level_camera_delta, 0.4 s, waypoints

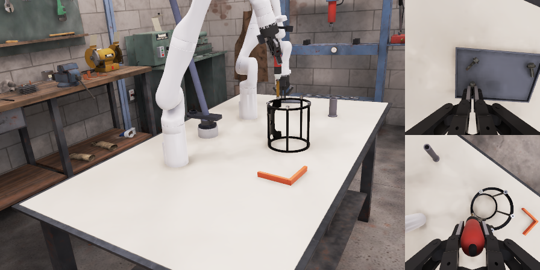R 302 221 1506, 28 96 2, 6 0 -100, 31. L 461 557 2129, 0 100 0, 96 0 -27, 4. Camera 588, -3 34 94, 100 8 0

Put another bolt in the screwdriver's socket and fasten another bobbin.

R500509499500500501471 L498470477500516500496
